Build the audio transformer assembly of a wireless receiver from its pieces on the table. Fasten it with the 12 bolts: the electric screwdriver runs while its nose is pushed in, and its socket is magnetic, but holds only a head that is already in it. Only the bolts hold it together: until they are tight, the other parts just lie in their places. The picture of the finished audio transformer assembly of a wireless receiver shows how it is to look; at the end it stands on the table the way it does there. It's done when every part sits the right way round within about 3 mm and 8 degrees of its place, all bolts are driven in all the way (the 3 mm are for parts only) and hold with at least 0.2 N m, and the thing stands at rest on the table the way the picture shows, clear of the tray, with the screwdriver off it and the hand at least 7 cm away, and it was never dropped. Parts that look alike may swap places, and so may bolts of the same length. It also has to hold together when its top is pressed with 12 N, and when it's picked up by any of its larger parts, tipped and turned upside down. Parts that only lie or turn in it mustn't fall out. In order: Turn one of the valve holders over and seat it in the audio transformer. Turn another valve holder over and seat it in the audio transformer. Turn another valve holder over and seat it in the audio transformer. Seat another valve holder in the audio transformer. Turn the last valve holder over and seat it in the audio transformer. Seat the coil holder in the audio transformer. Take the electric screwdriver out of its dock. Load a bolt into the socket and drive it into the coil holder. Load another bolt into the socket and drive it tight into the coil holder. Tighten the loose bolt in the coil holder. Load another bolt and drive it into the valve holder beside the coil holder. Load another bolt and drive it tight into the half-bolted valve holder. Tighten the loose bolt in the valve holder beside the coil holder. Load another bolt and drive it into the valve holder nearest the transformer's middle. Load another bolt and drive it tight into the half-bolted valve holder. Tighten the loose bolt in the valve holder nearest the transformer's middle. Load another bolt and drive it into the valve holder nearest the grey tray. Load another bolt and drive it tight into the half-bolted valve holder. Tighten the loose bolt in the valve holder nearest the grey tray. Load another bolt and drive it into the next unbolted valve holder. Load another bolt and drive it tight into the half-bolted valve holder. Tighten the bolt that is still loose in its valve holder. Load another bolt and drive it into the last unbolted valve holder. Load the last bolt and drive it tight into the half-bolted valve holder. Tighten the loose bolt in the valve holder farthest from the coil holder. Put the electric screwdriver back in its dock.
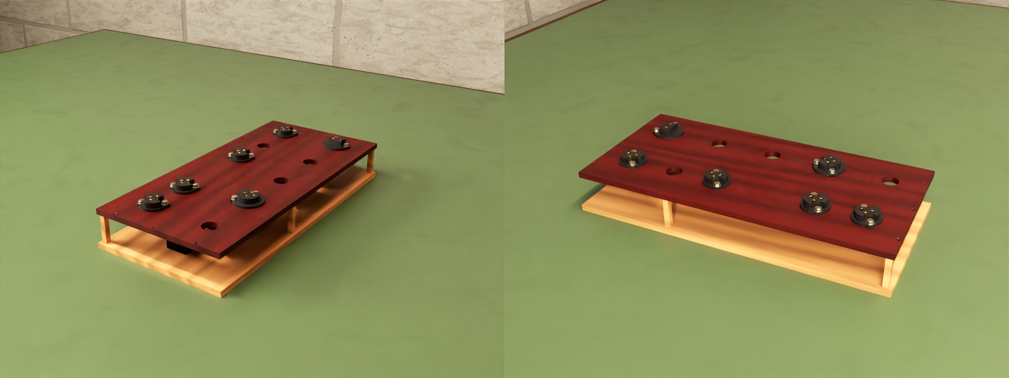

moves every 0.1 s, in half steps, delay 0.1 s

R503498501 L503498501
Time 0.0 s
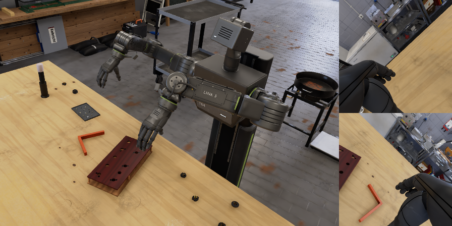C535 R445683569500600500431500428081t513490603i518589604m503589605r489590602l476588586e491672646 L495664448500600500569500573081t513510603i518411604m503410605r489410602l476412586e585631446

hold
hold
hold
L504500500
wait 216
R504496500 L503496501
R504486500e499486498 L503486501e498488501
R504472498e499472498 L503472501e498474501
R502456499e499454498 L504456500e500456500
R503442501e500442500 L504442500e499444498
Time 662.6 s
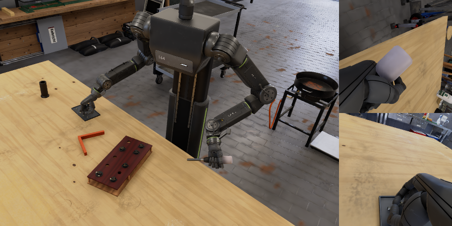C535 R407753598507593463402500481000t514533590i516545591m506537559r492534552l482534547e483689662 L568734491478488403462410520000t530447586i516470559m505471559r493475555l482475553e623681565

hold
hold
hold
hold
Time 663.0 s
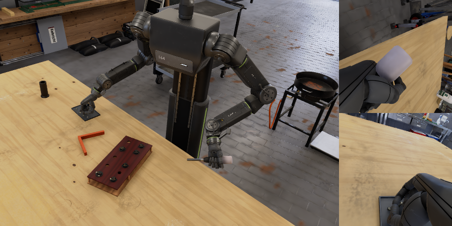C535 R408753598507593463402500481000t514533589i516544591m506537559r492534552l482534547e483689662 L568734491478488403462410520000t530447586i516470559m505471559r493475555l482475553e623681565

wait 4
Ll500491485
hold
Rt501499500i500501500m500500501
Rt500497501i499504501m500500502r500500502l500500501
Rt500496501i499506501m500499503
Rm500500502 Li502491488
Rm500500502r500500502l500500501
Rt500499500
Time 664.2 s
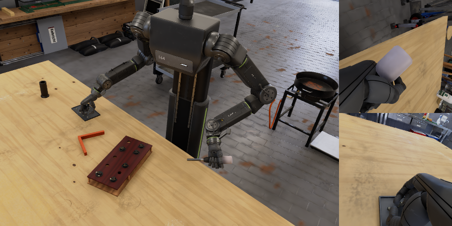C535 R408753598507593463402500481001t514530590i515550592m506536561r492534554l482534548e483689662 L568734491478488403462410520000t530447586i517470559m505471559r493475555l482475553e623681565

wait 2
R499498503l500499501
R502498508 Li501491488
R506496517
R509494522
R510494524
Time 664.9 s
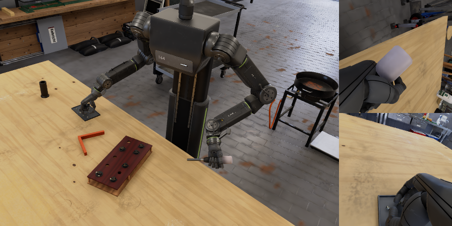C535 R408753598507593463402500481002t514529590i515551592m506536563r492534556l482533550e483688663 L568734491478488403462410520000t530447586i517470559m505471559r493475555l482475553e623681565

R509496518
R505498511
R503500505 Ll499492485
hold
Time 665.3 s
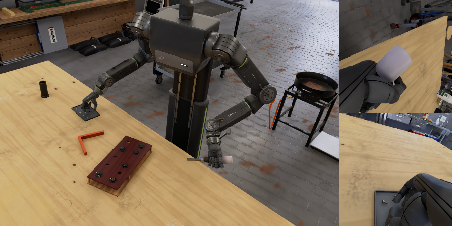C535 R409752602507593463402500481002t514529590i515551592m506536563r492534556l482533550e484685666 L568734491478488403462410520000t530447586i517470559m505471559r493475555l482475553e623681565

hold
hold
hold
hold
hold
Ll500491485
hold
hold
Li501491488
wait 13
R498502496 Li500490488
R494506488500504500500e496510488 Lm500491490
R489510479500506500500
